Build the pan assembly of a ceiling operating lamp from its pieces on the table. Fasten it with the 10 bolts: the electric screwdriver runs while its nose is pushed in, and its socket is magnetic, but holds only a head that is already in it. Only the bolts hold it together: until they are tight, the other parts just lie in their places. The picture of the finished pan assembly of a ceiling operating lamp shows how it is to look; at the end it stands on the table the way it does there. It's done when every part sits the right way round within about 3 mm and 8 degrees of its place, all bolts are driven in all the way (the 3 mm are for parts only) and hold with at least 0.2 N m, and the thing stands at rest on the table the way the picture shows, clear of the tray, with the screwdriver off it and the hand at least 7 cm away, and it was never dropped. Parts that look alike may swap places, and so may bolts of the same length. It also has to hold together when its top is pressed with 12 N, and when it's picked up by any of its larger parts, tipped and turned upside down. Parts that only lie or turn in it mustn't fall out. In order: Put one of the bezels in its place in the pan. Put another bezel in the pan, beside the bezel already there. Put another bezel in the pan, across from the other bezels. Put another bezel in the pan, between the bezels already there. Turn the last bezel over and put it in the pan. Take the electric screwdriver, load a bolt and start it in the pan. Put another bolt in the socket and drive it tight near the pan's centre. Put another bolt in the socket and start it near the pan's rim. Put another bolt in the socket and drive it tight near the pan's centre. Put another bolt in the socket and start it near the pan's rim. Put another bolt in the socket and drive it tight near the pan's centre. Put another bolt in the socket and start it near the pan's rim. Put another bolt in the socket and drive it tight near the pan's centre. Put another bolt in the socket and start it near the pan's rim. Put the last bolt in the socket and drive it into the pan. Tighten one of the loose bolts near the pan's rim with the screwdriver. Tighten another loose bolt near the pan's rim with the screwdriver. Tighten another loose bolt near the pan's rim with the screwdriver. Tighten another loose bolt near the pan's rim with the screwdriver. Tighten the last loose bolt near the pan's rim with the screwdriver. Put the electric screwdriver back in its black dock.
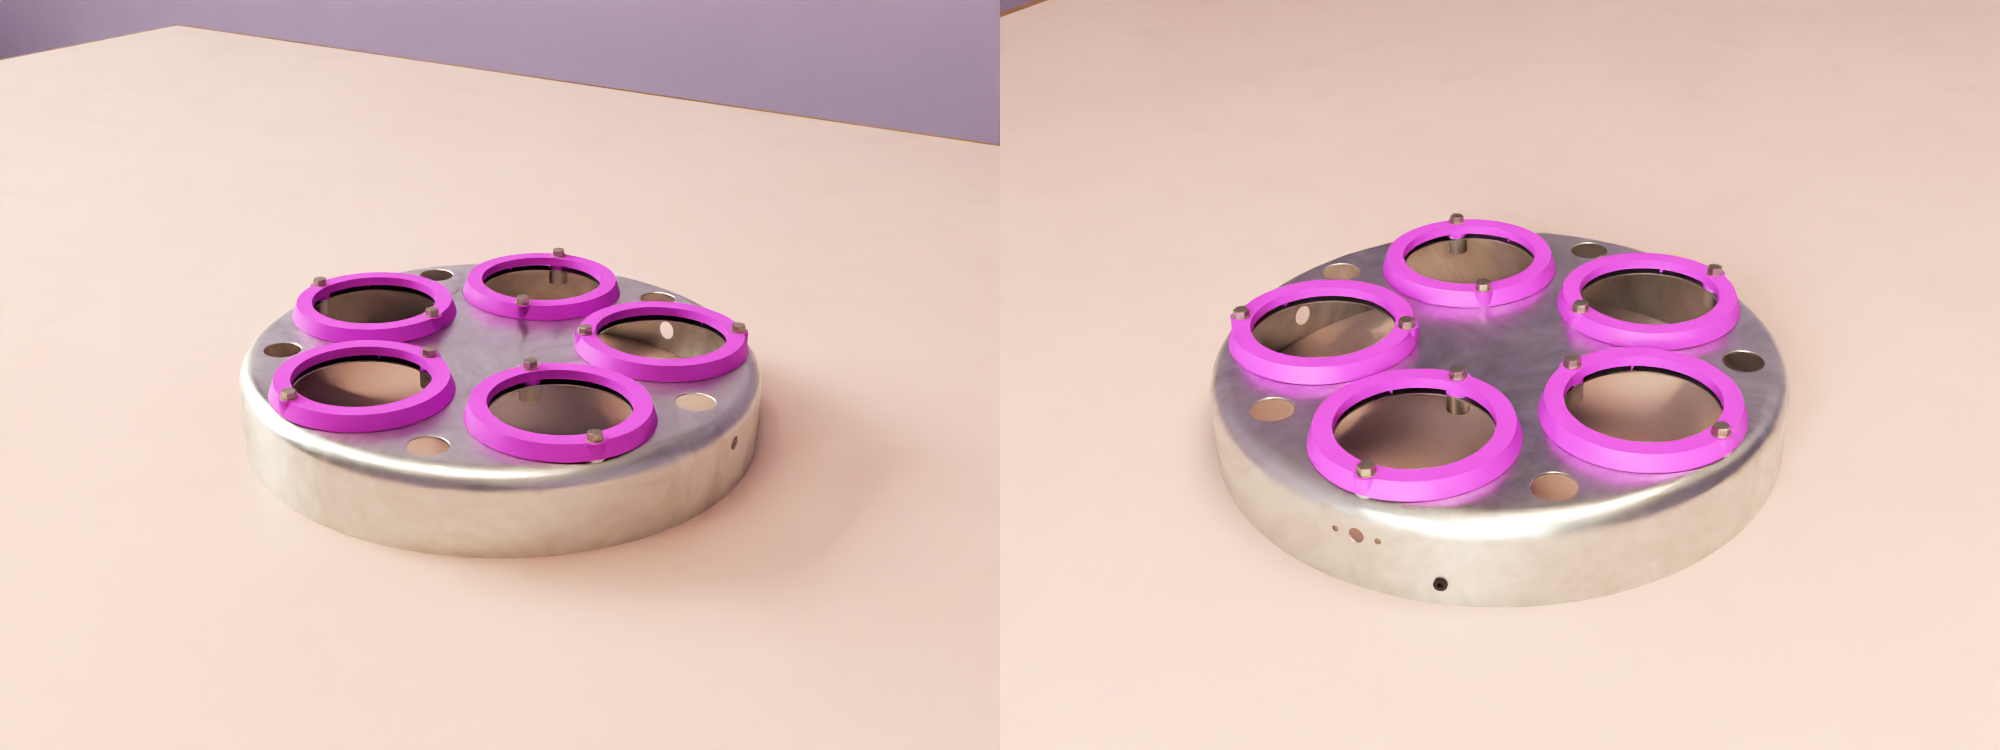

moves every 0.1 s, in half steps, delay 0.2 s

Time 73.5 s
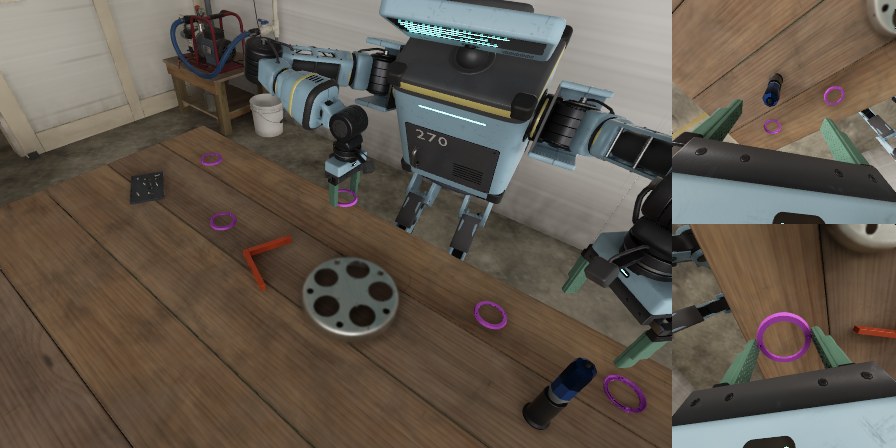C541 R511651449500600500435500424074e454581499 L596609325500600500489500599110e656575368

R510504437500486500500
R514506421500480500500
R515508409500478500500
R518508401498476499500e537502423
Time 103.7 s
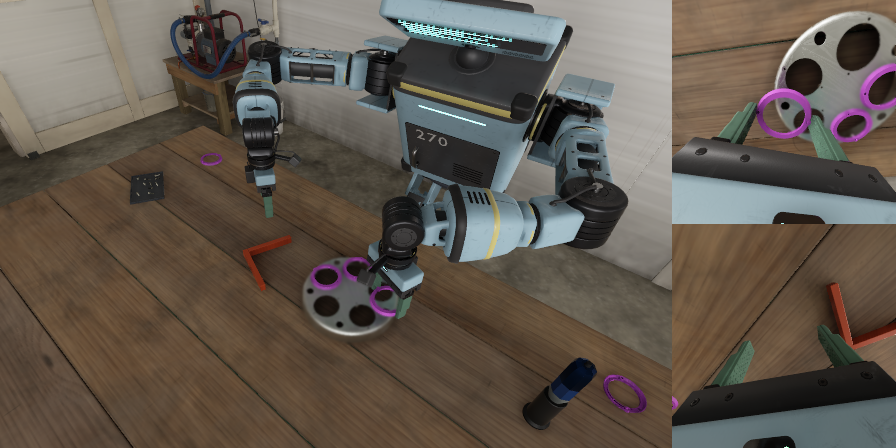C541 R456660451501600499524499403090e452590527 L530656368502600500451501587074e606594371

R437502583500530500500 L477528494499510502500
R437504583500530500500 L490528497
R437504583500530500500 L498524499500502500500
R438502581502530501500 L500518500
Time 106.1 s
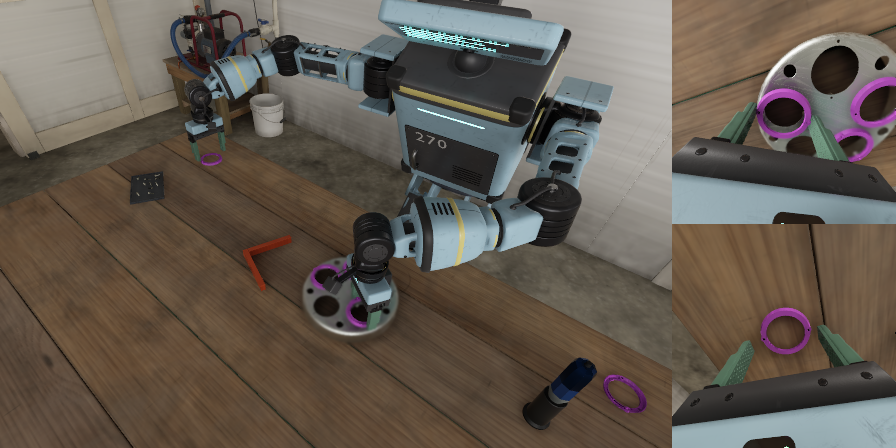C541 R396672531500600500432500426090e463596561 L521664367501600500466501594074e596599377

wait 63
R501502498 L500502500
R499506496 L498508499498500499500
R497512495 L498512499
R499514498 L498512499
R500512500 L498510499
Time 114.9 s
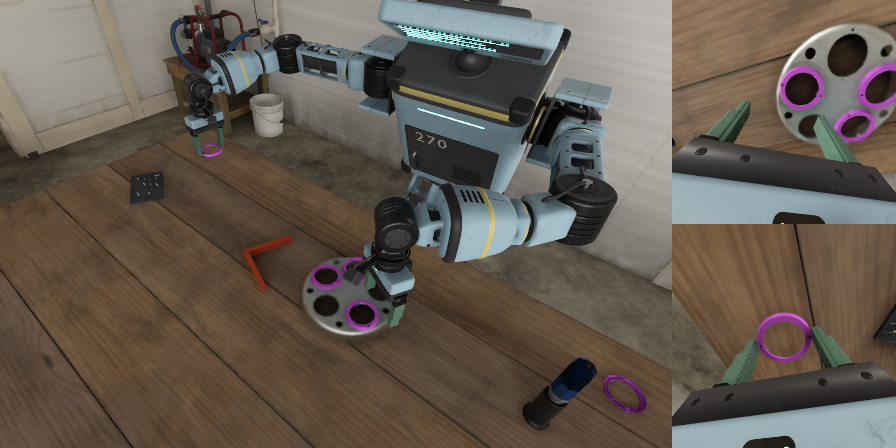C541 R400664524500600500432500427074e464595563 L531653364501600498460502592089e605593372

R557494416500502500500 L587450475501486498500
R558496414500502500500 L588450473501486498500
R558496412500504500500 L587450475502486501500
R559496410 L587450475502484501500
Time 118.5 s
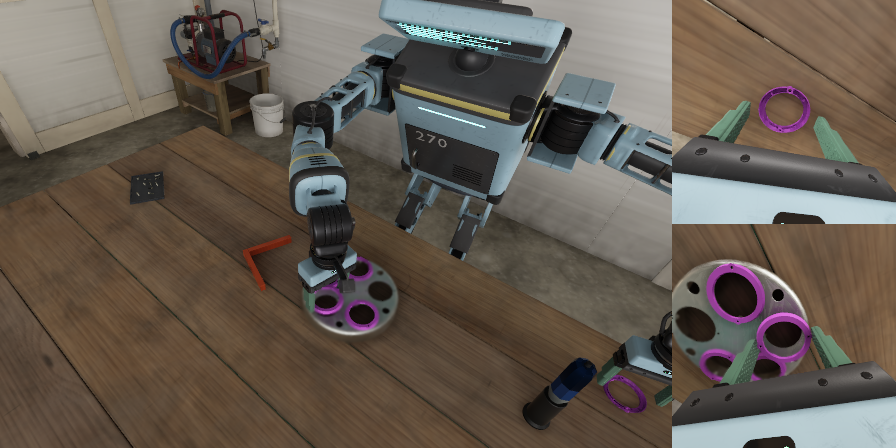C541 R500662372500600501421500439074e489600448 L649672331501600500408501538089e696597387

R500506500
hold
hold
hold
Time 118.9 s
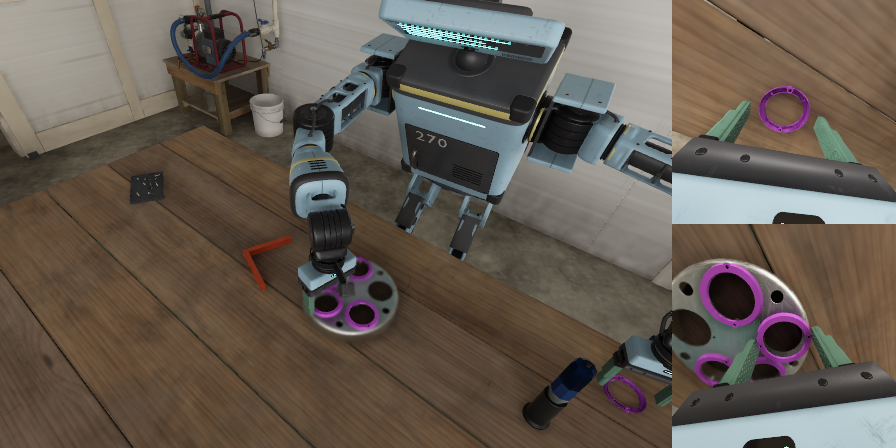C541 R500664372500600500421500439074e490601448 L649672331501600500408501538089e696597387

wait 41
R502502501 L500502500499498502500
R501508502498500501500 L500508500
R501514502 L500512500
R501512502 L498514499
R500508500 L498512499
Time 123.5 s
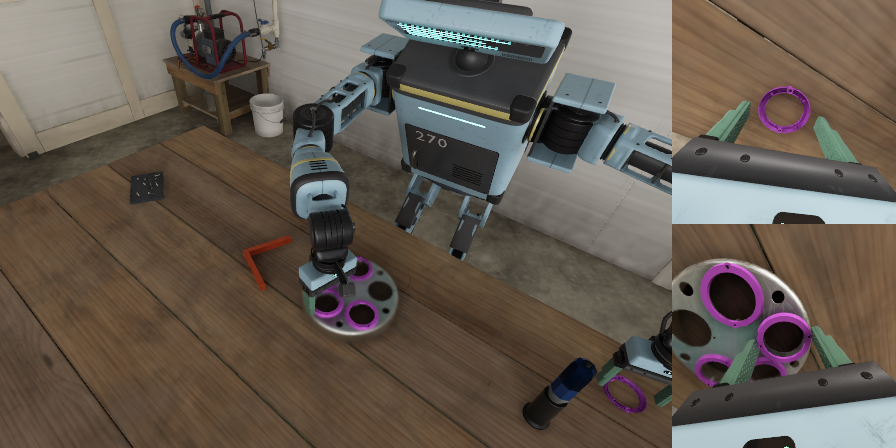C541 R501665372499600500421499439074e489601448 L649673331500600500407500537089e697597387

R500506500 L500510500
R500504500 L500508500
R500502500
R500502500500500500514 L500502500500500500475
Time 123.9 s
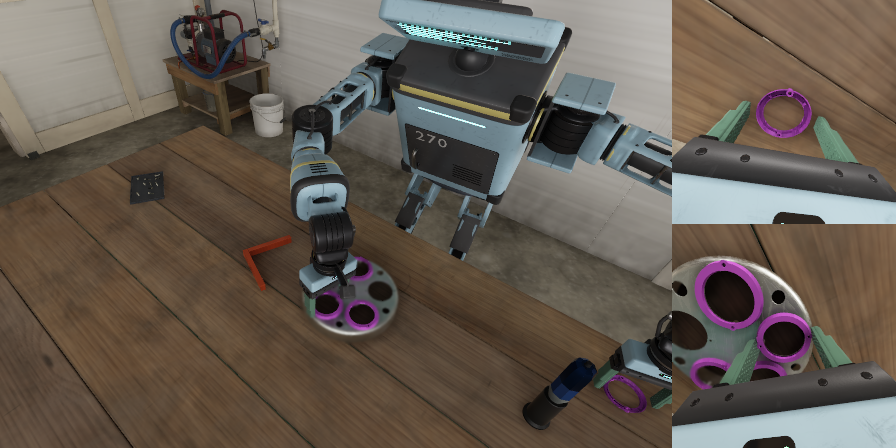C541 R501667373499600499421499439074e489602448 L649675331500600500407500537089e696597387

R500502500500500500508
hold
hold
hold
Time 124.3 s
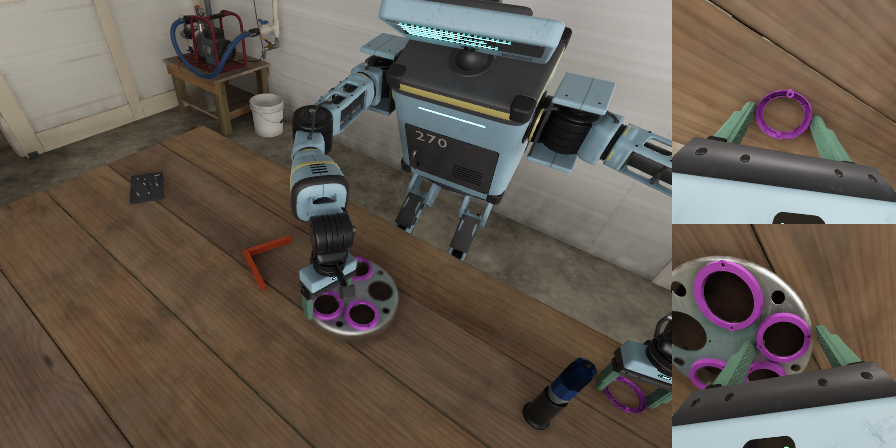C541 R501668373499600499421499439082e489603448 L649676331500600500407500537074e696598387

hold
R500498500 L500498500
R500492500 L500492500
R500480500499502498508 L500482500
R502468501497504495500 L500470500
R505458505494508490500 L493458502501502502500
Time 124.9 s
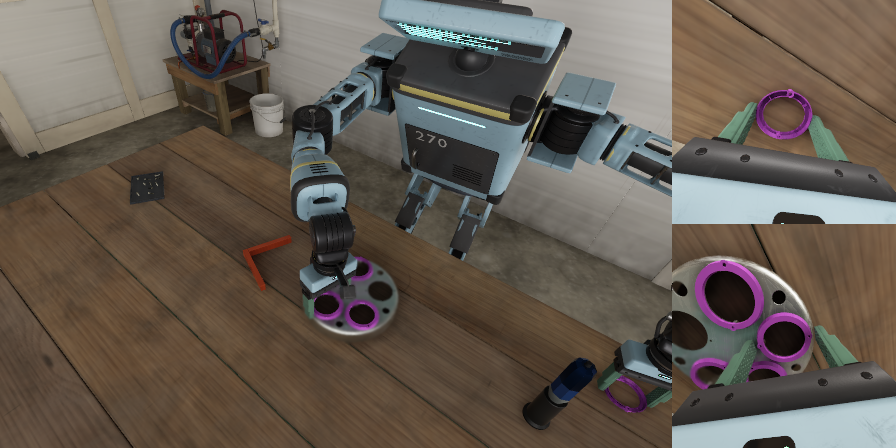C541 R501667373499600499421499439082e489602448 L649675331500600500407500537073e696597387

R510448511488516482500 L483450508503506505500
R512442518485526471500 L469448517506514510500
R517440523482534458500 L450450524509520515500
R522440528480540449500 L433454534513528522500
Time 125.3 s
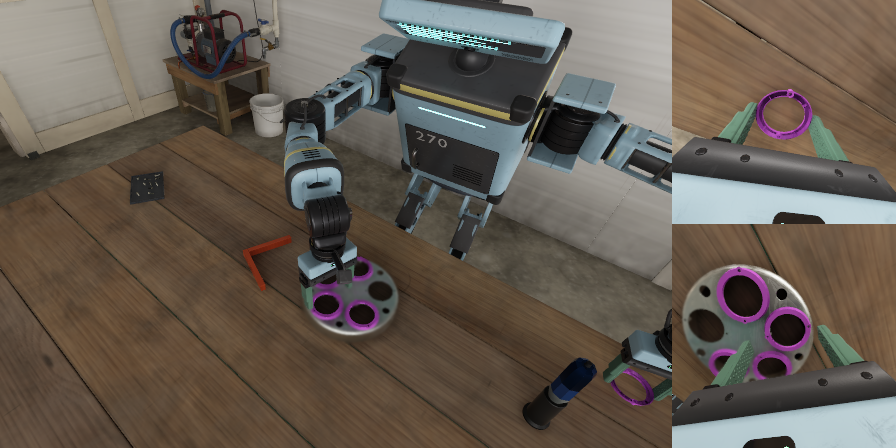C541 R502658374506600494417502445090e483599452 L647667331498600501408498539073e697596388

R522438533482542442500 L417456542513534528500
R522436535486542436500 L407458546512538534500
R522436533489540433500 L403460545511540536500
R522434533493536430500 L403460547510538540500
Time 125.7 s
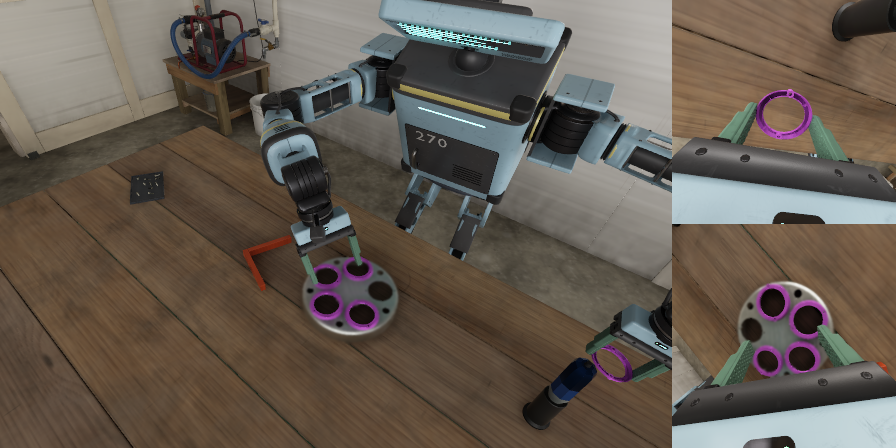C541 R506645380536590474409527468090e468602468 L633657338484598510419481556073e696595387

R520434534496532427500 L402460549508538541500e481496485
R520432536499528425500 L402460549505536543500
R518430536501524424500 L401458548503534544500
R518436534503518424500 L402460549501534544500
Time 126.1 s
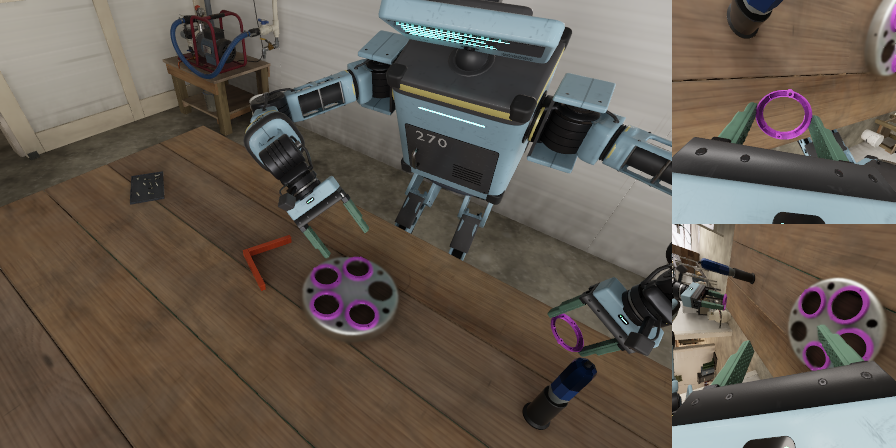C541 R511631387565561455428568488090e459610486 L612648349462589525448457574073e693595384

R518438527504514429500 L403456545499532545500
R519446522505508439500 L403456545496530547500e472506480
R524458512504504453500 L405454546496528548500
R524472502502502468500 L407454546493524550500
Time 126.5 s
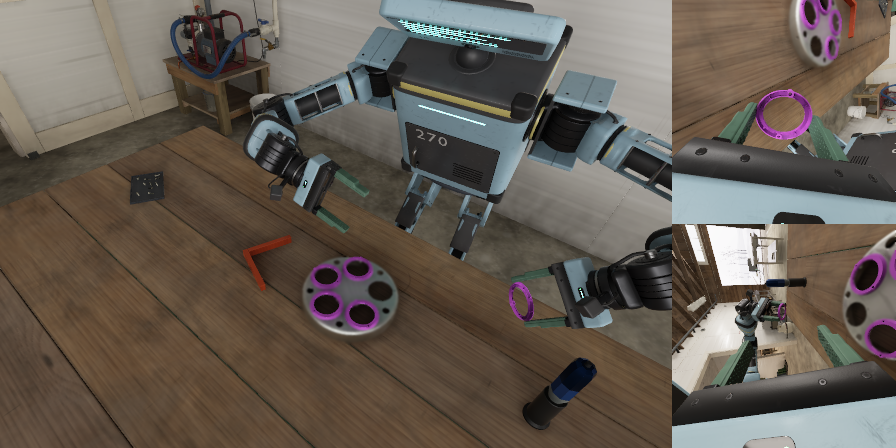C541 R515616394581522445472596498090e458620499 L591639359443573538485445582073e687597379

R524484494501500480500 L407454546493522550500
R523494490 L408452544491520551500
R517498490499500498500 L408454544490518553500e456526480
R508500494 L408454544488516553500
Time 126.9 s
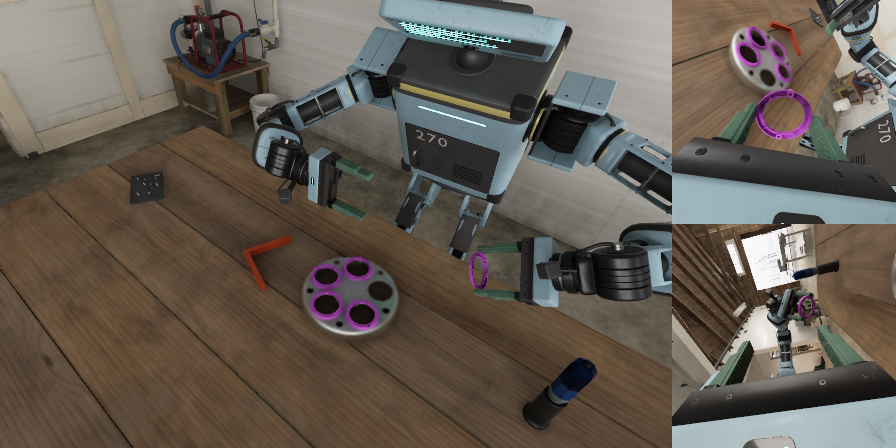C541 R520609395583502444498600500090e460626500 L570629369429552548521451585073e679600375

L407452546488512553500
R500500500 L410454545489508551500
L415460542489506549500
L422466538489504543500
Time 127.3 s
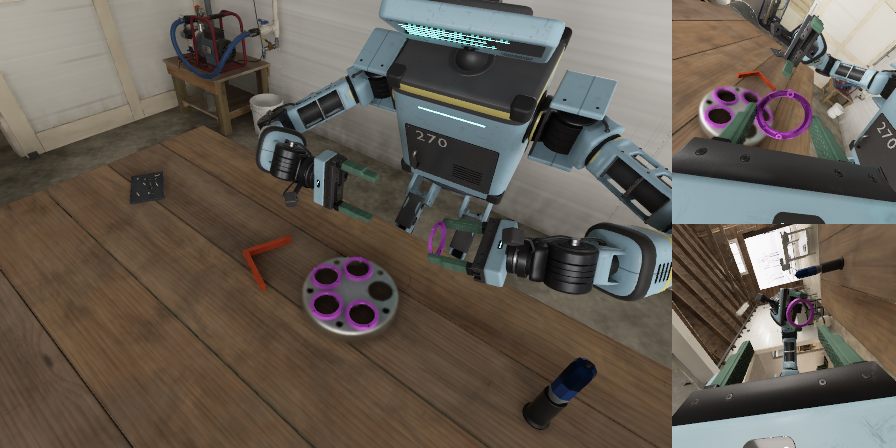C541 R522609394583501444499600500090e461627498 L550618379420526554547472584073e668607371

L431474536491502533500
L442480530494500521500
L459490524497500512500e461512498
L473496518498500506500
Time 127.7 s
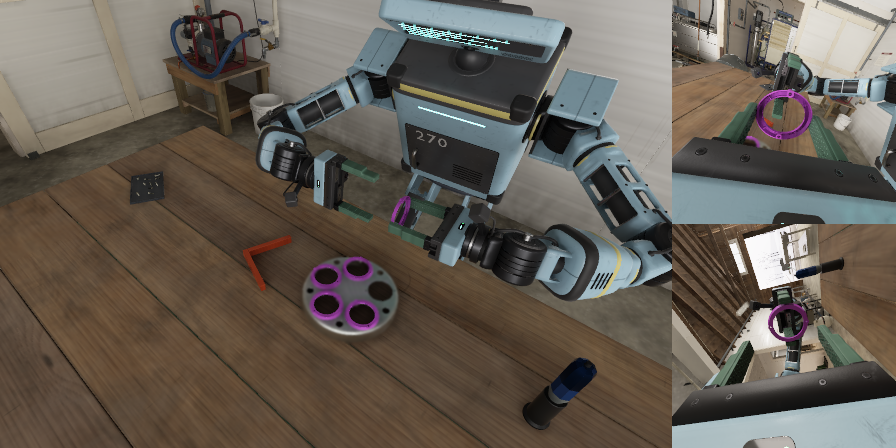C541 R522609394583501444499600500090e461627498 L533611388417504556556495583073e654618369

L485498511
L492500506
L497500503
hold
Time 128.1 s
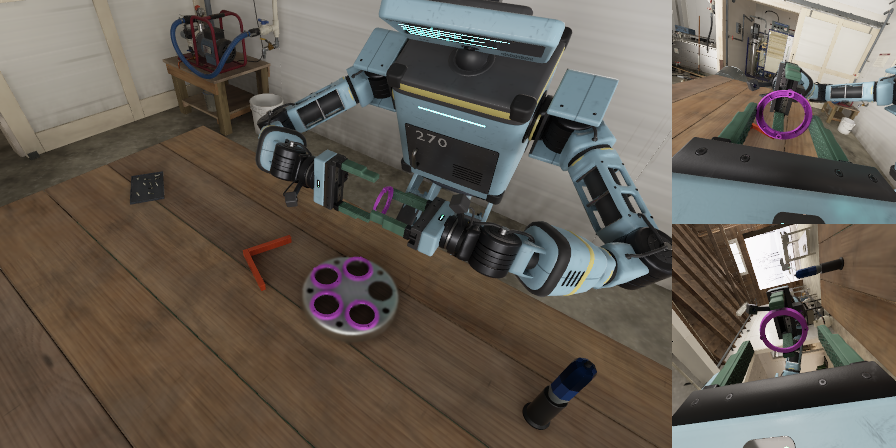C541 R522609394583501444499600500090e461627498 L526609392417500556556499583073e647620369

hold
L500500500
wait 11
R501500498501500498500
R503500497
R508500494501500498500
R512500493
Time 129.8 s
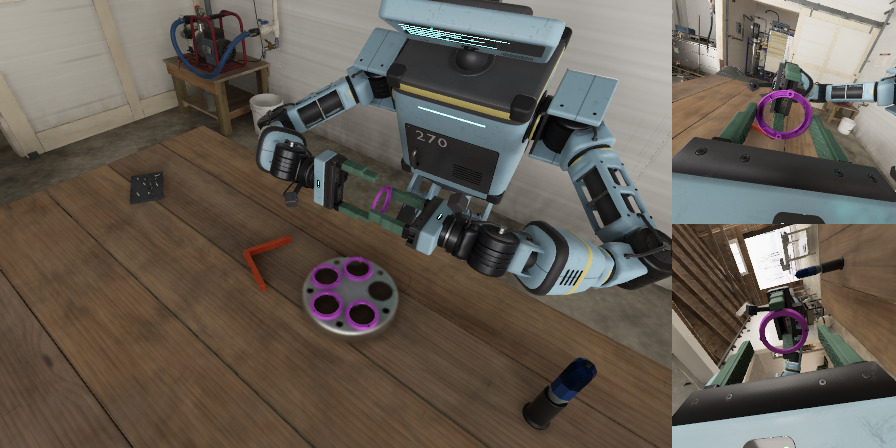C541 R522609394583500444500600500090e461627498 L525609392417500556556499583073e647620369

R513500491
R512500493
R510500494
R507500496
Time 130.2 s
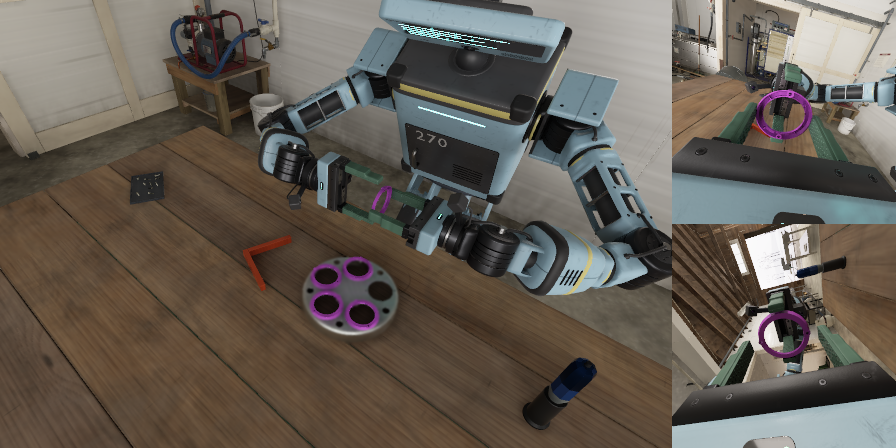C541 R524609392583500444500600500090e462628496 L525609392417500556556499583073e647620369

R505500497
R502500499
hold
R500500500500500500475
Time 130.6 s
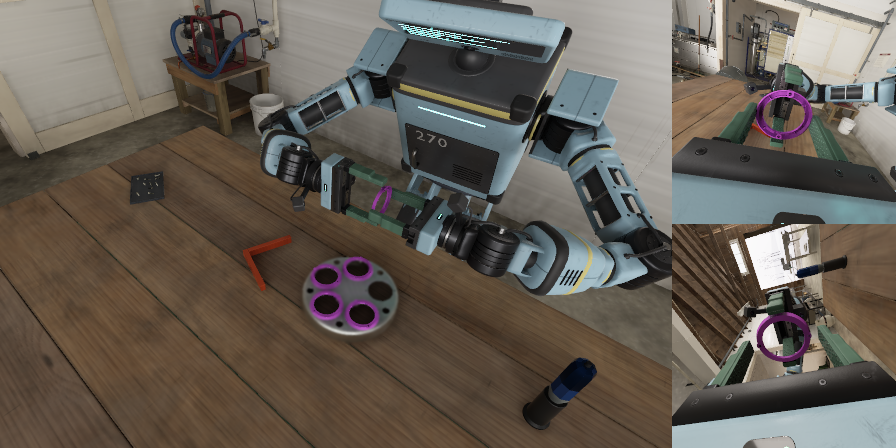C541 R526609391583500444500600500090e462628495 L525609392417500556556499583073e647620369

hold
hold
R500500500
hold
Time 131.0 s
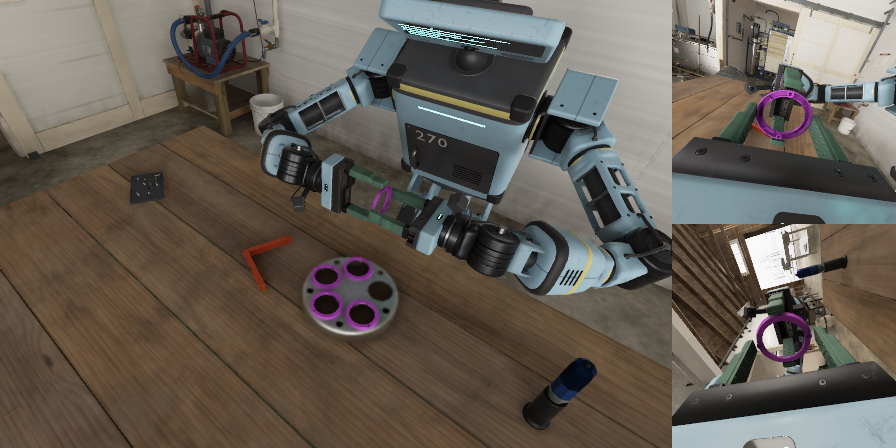C541 R526609391583500444501600500074e462628495 L525609392417500556556499583073e647620369

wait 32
L500500500499500502517
hold
L500500500500500500500
hold
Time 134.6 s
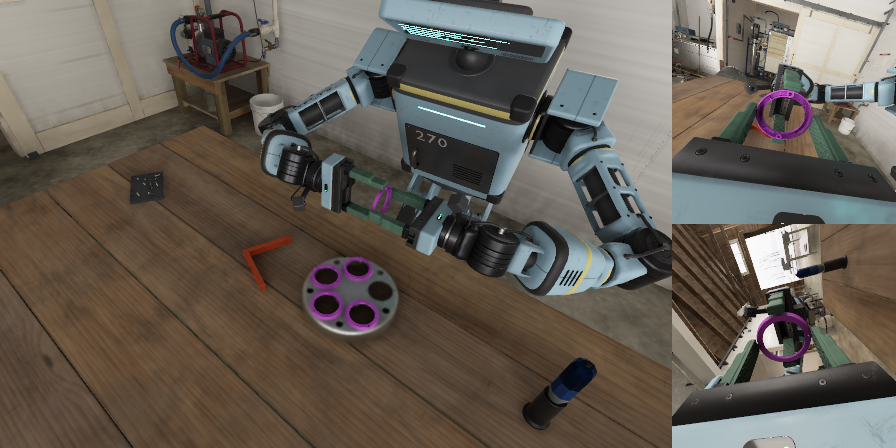C541 R526609391583500444500600500074e462628495 L525609392417500556556500583081e647620369

R498500501 L502500499
R495504503501500502500 L507500496
R495510503503498511500 L517500490
R498520499505498522500 L525500484
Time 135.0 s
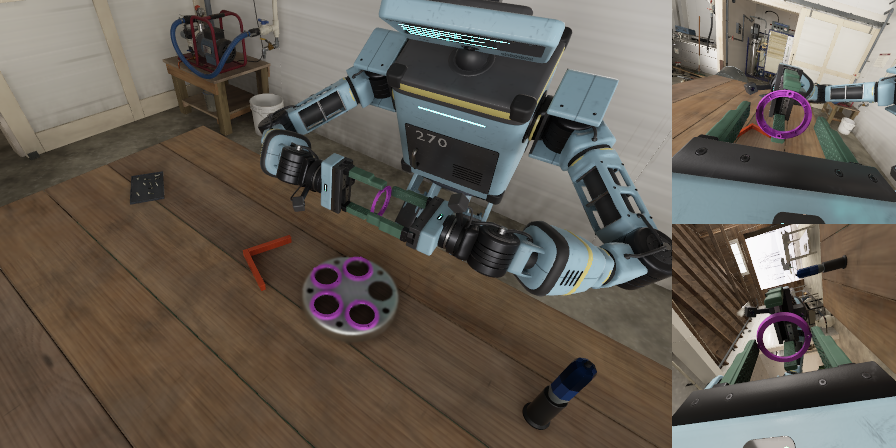C541 R526609391583500444500600500074e462628495 L526609392417500556556500583090e647620369

R501536496508498533500 L536500472497500497500
R504550493511498546500e482436483 L547500463490500491500
R509560490512494557500 L556500451483500485470
R514568487516490566500 L563500442478500480500
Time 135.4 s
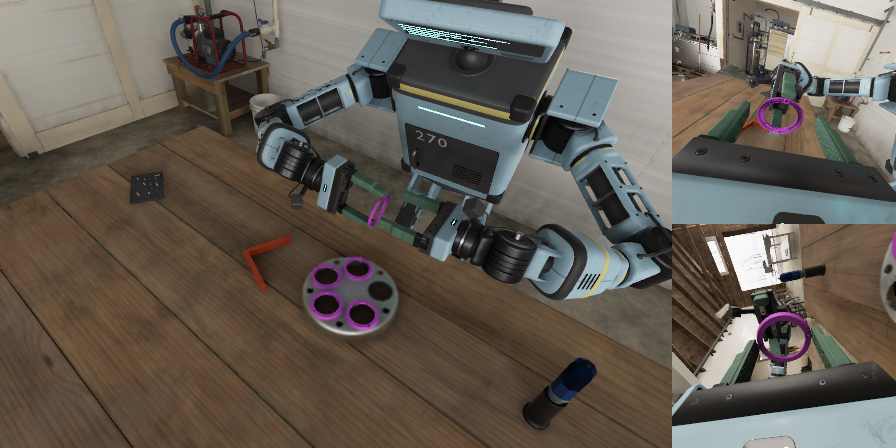C541 R526615391582518445481598505074e460622494 L532609387417502556556500583090e652620370

R514572485519488569500 L569500435472502472500e541432494
R512572485519486569500 L571502427465504466500
R512572487521482570500 L574500424460504463500
R510568486524480568500 L574500422458506462500
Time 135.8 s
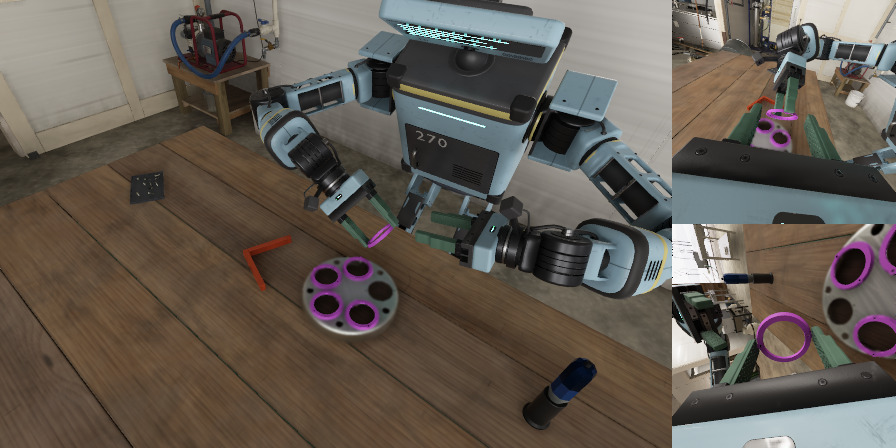C541 R528630388566561456437577512074e459606484 L546609374420527554557506582060e662608369

R507564487526478565500 L576500421461508461500
R507562489527476563500 L577500419461508459500e495444497
R509560490527476555500e582464416 L576498421461510459500
R508556494523480545500 L578498421461510459500
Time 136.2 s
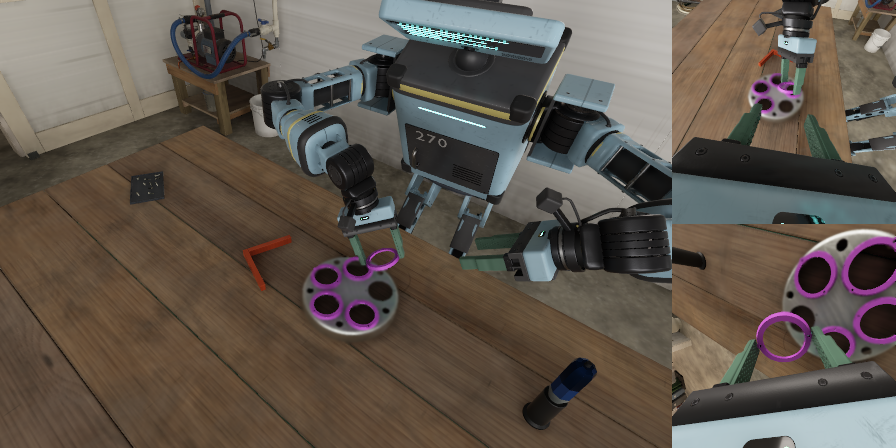C541 R530645385533592479407535509074e470594465 L563609357435562544563512577060e664596368

R503548495518486534500 L576500423463512459500
R502552499515490522500 L578512421464512457500
R501542496509494513500 L574516422464512457500
R501534498 L572520424467512458500
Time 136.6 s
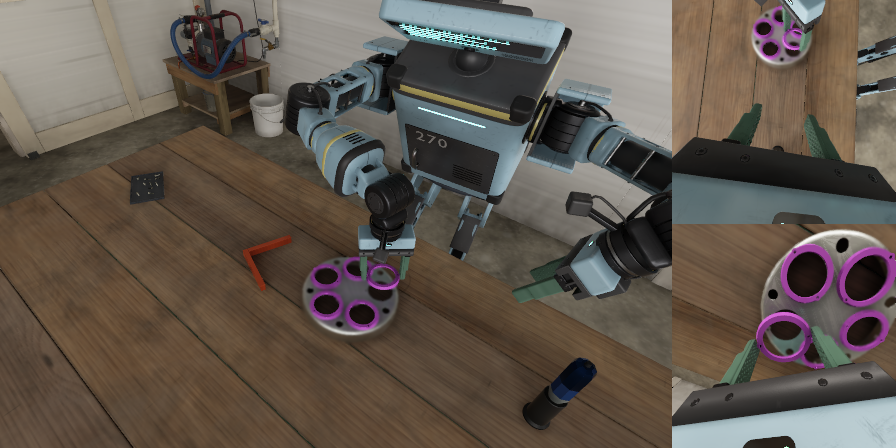C541 R532657384505600497400505499074e486590450 L580609340461588527573512568060e662585368

R500524500499500502500 L563522434472512464500
R502516501 L552522445477512469500
R502510501 L540518459482508475500
L525512474488506482500
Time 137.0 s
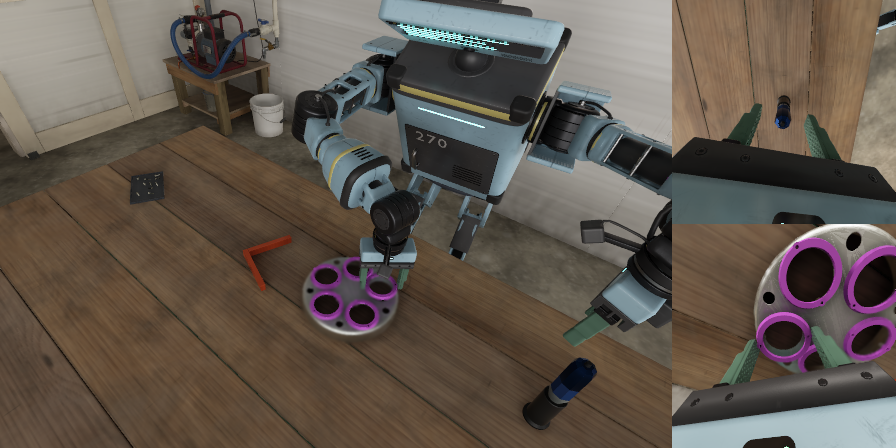C541 R532663384500600500400500498074e490593447 L595613325489599508580504560060e658581367

L514506485494504490500
L504502493497502497500
L500502500
hold
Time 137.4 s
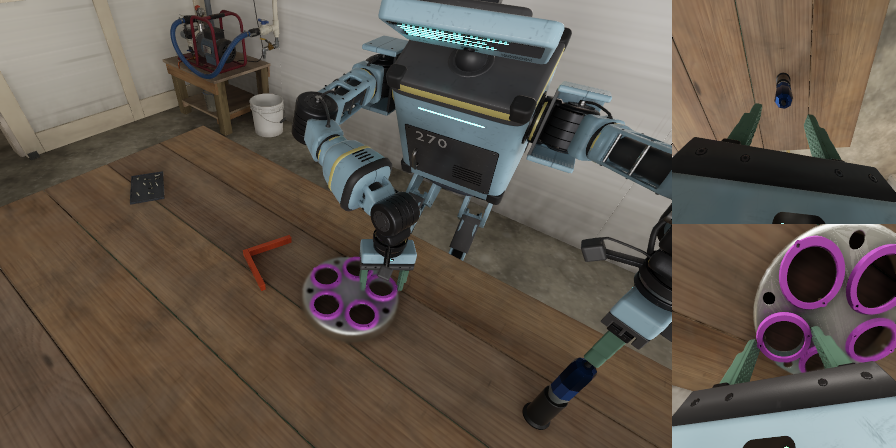C541 R532664384500600500400500498074e490594447 L601615319500600501582499557060e657580367

hold
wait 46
R500502500
R500508500500498500500
R500514500
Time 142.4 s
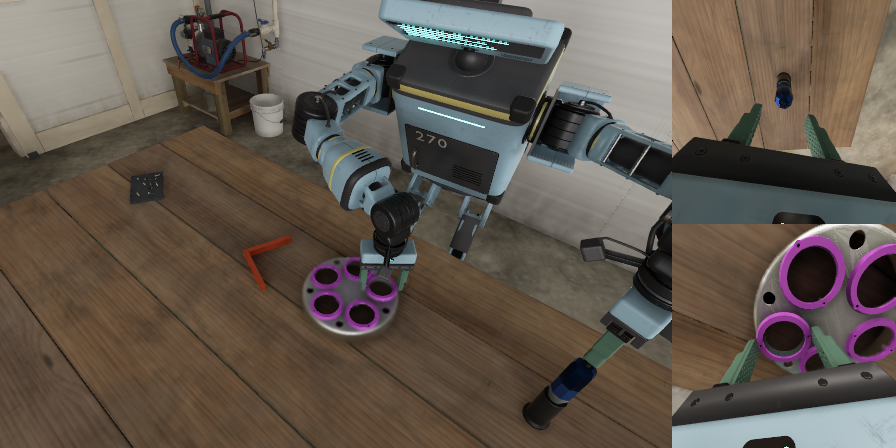C541 R532664384500600500400500498074e490594447 L600615319500600500583500556060e657580367

R500512500
R500508500
R500506500
R501506502
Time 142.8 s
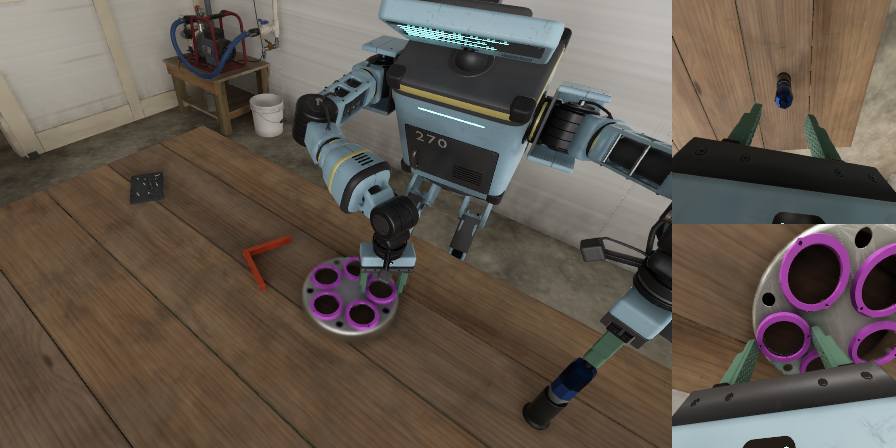C541 R532667384500600500400500497074e490595447 L600615319500600500583500556060e657580367

hold
R500502500500500500514
R498502499500500500508
hold
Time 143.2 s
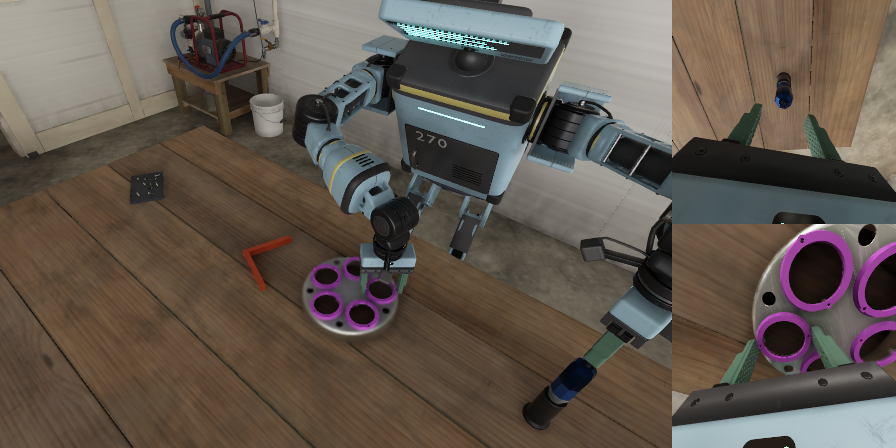C541 R532667384500600500400500497074e490596447 L600615319500600500583500556060e657580367

R500500500
R500496500 L504500499
R500490500 L514500495
R498482501 L527500493
R495474505 L543500486
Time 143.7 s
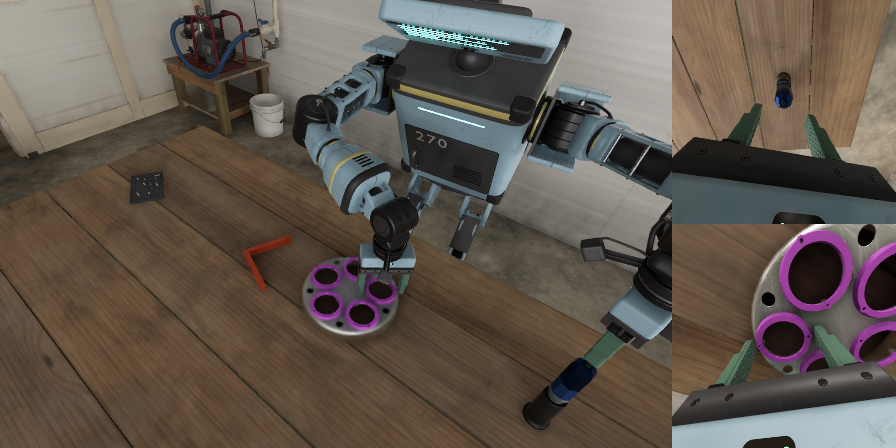C541 R532667384500600500400500497082e490596447 L601615319500600500583500556060e657581367

R484470512 L560500483
R470470521 L578500479e542498513
R454472533500500500460 L590500474
R438480548500500500460e442480549 L596498473
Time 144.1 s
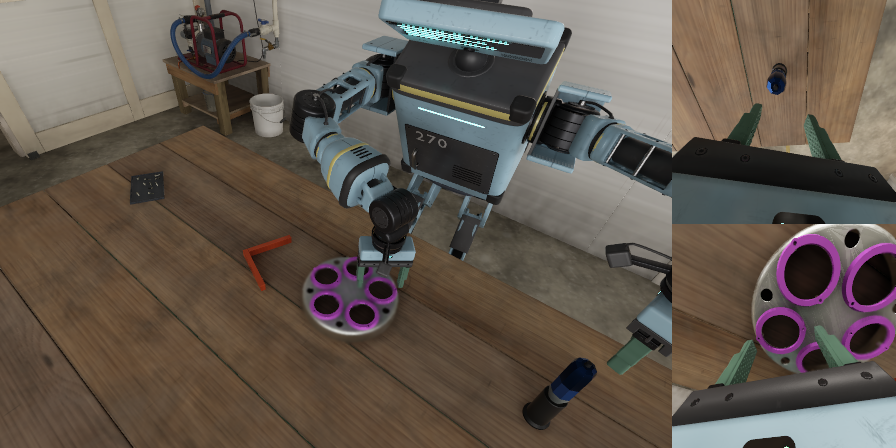C541 R530662385500600500400500497082e488593448 L610616317500600500583500556060e663581368

R426486555500500500460 L598498474
R416498561502500501460 L598502472
R413502564502500499466 L596504473
R411498564 L594498473
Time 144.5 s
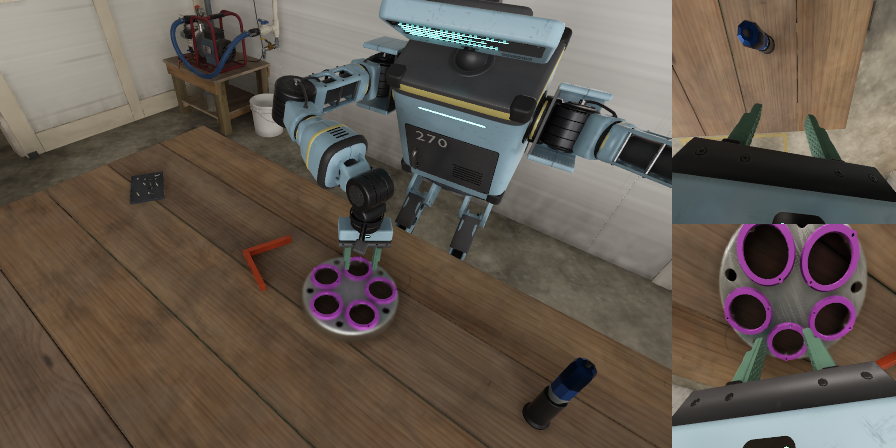C541 R518657394500600499400500497045e476589459 L630615311499600500583500556060e672581372

R413498564 L585498477
R411498564e454492581 L571500481499500498500
R413500562 L552500485
R413500562 L536500489
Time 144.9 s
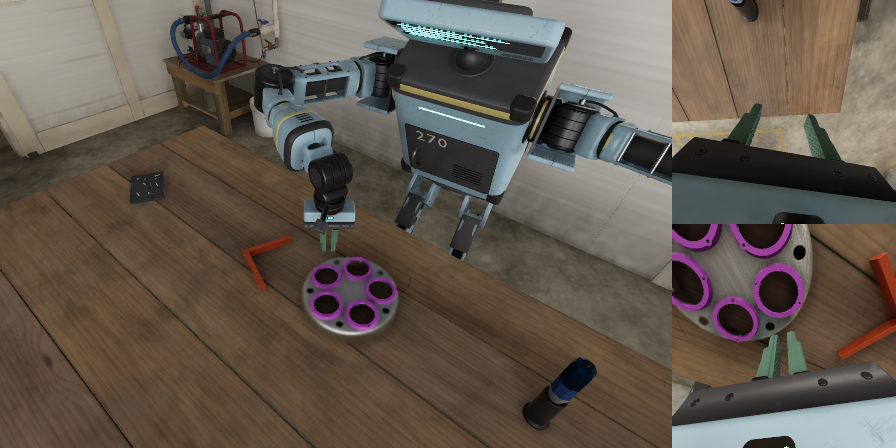C541 R499658409501600499400501497011e462589476 L650615305499600501583500556060e677582374

R413500564 L522500493
R412498566
R414498567e481496582
R413500564 Le500500500
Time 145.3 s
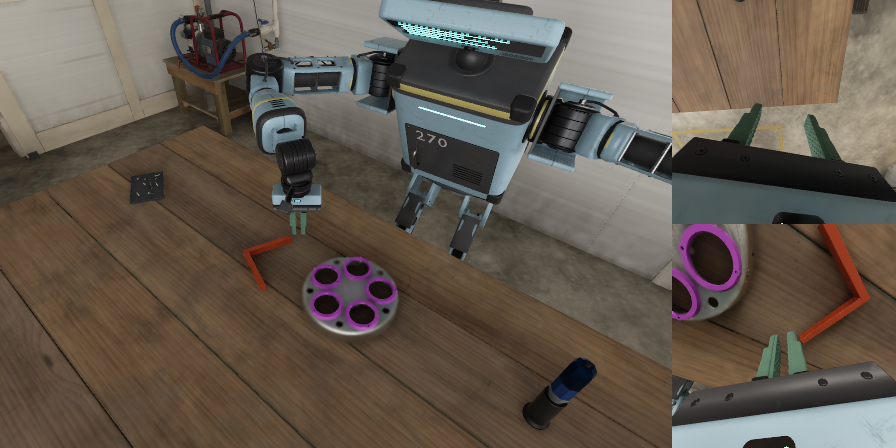C541 R480657422501600500400501497011e454588494 L659616303500600500583500556060e678581375

R415498565
R413496562499500502500
R412504566
R411498564
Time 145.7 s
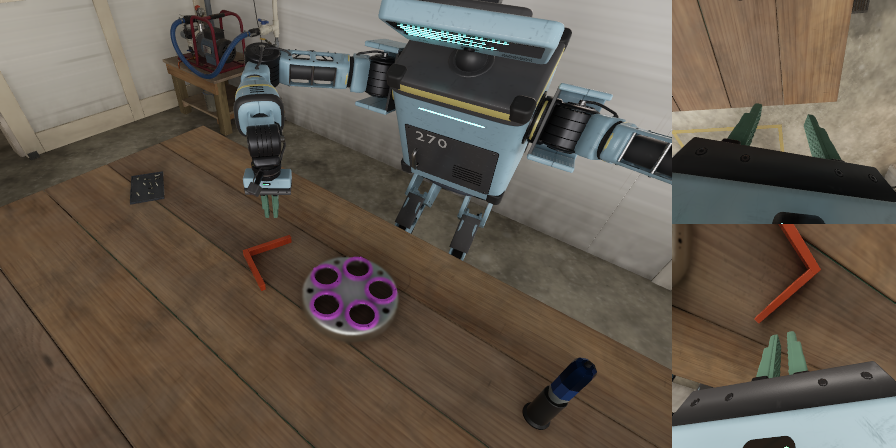C541 R461656436501600499400501497011e451587512 L659615303500600500583500556060e678581375

R413498564
R415498563
R415496563
R416498561
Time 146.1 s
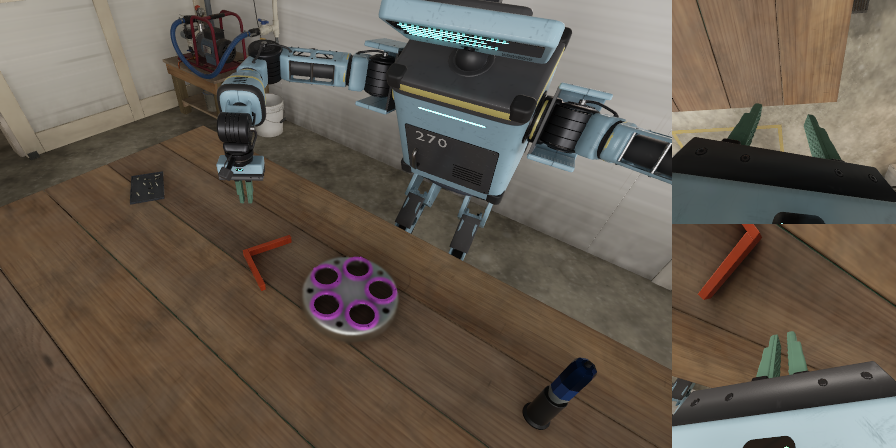C541 R442657451500600500400500497011e451589526 L659615303500600500583500556060e678581375

R421498556
R434500547
R452500535
R467500524
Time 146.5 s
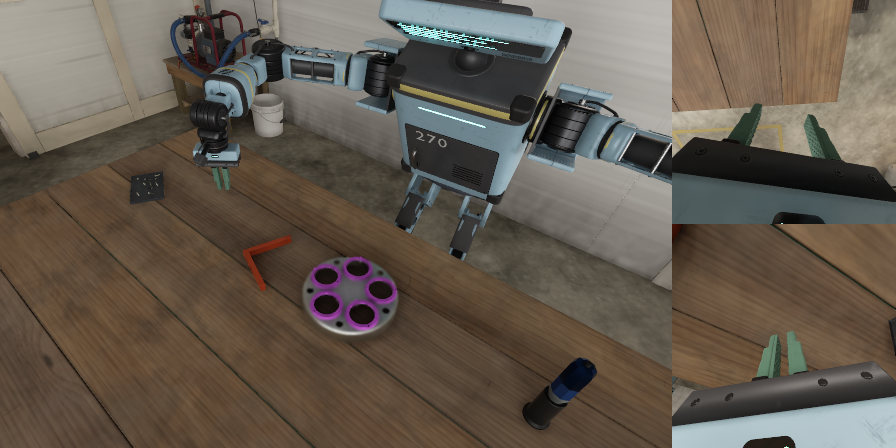C541 R424656464500600500400500497011e453591534 L659615303500600500583500556060e678581375

R482500514
R492500506
hold
hold
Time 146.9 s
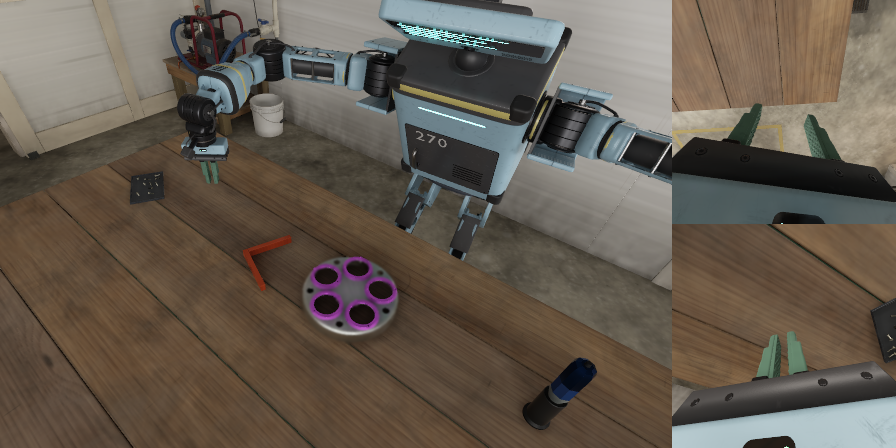C541 R416656470500600500400500497011e453592536 L659615303500600500583500556060e678581375

hold
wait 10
B501498500
B502495500
B503490500
